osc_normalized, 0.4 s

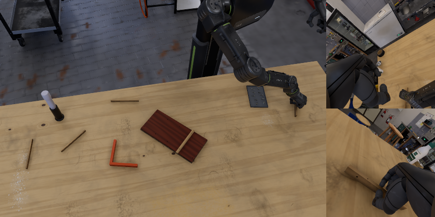R 497 150 7, 6 6 -100, 78 62 9, 1, tips 15 29 89, 16 48 90, 6 37 60, -8 34 53, -18 33 48. L 410 39 509, 0 0 -100, -100 0 0, 11, tips 14 -23 90, 14 -56 92, 5 -36 62, -9 -34 55, -18 -33 50. Base. Camera 813 -899 1200, -47 29 -84, 51 86 1

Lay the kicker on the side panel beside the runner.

[-0.002, 0.002, -0.016, 0.000, 0.000, 0.000, 0.83, 0.000, 0.000, 0.000, 0.000, 0.000, 0.000, 0.000, 0.000, 0.000, 0.000, 0.000, 0.000, 0.000, 0.000, 0.000, 0.000, 0.000, 0.000, 0.000, 0.000, 0.000, 0.73, 0.000, 0.000, 0.000, 0.000, 0.000, 0.000, 0.000, 0.000, 0.000, 0.000, 0.000, 0.000, 0.000, 0.000, 0.000, 0.000, 0.000, 0.000]
